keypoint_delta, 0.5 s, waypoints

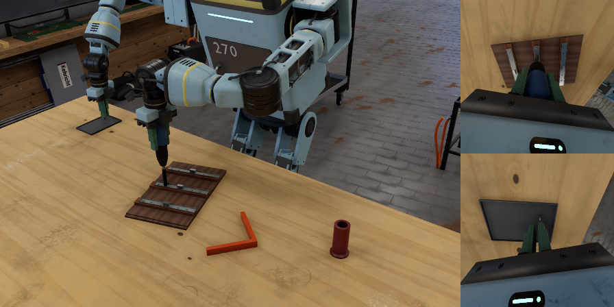R -515 802 1736, 0 100 0, 38 0 92, 6. L -223 670 1239, -1 100 1, 63 0 77, 35. Base. Camera 836, -2 50 87, 100 3 0

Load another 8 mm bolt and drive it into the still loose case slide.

R500501506489499500509499499 L500499500478500473522500527
